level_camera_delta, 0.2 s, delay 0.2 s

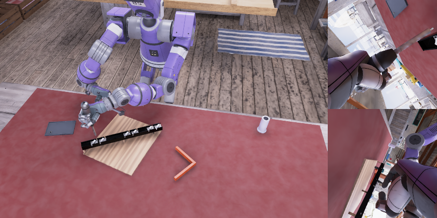R -318 1002 1032, 18 27 -95, 98 1 18, 4, tips 18 33 107, 18 61 108, 6 44 74, -10 41 66. L -366 880 791, -35 14 -93, 93 -8 -36, 0, tips 36 -63 103, 20 -36 70, 5 -35 69, -9 -32 64. Base. Camera 1082, 0 70 72, 100 1 0

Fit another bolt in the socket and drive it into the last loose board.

R500500500500500500499t500500501i500500500m500500499r500500500 L504500490503500501500t499498499i502492487m501491490r499488491
